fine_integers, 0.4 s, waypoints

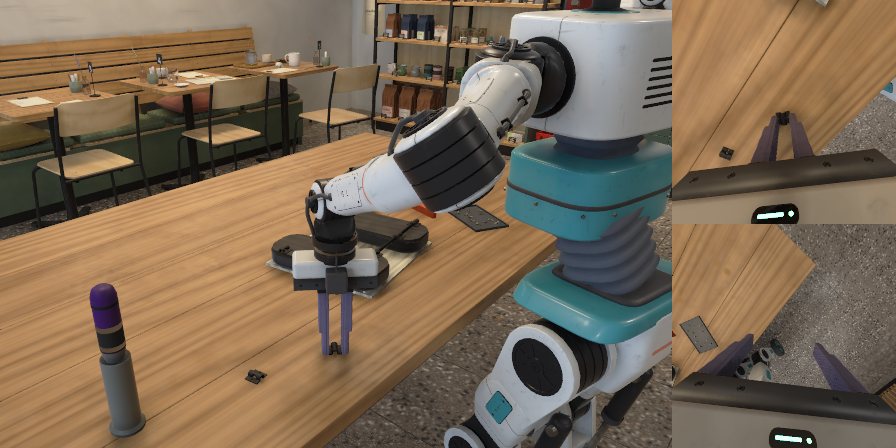R 262 -493 284, 0 0 -100, -70 -72 0, 112. L 152 459 15, 0 -1 -100, -49 -87 0, 20. Base. Camera -483 880 565, 76 -51 -40, -55 -83 0
26181,-49314,28352,-29072,11835,17,11177,15229,45937,1470,30347,-7936,31,2035,0,0,0

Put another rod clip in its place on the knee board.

26173,-49338,28343,-28980,12007,-20,11177,15254,45955,1521,30353,-7942,62,35,-1,2,3
